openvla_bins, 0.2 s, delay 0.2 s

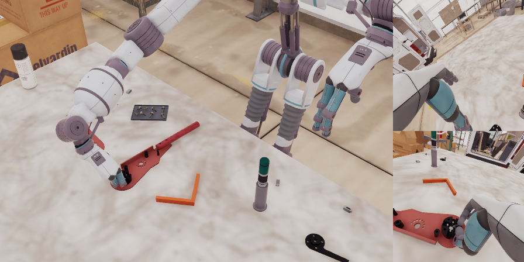R -278 173 1611, 19 56 81, 61 57 -54, 0, tips 25 45 133, 27 71 134, 9 56 79. L 320 -45 1028, 3 75 66, 71 -48 52, 119, tips 21 13 152, 30 -130 154, 6 -130 154. Base. Camera 1970, -3 -75 -66

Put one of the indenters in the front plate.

128 128 127 128 128 128 0 128 128 128 128 128 128 128 128 128 128 128 128 128 128 128 255 128 128 128 128 128 128 128 128 128 128 128 128
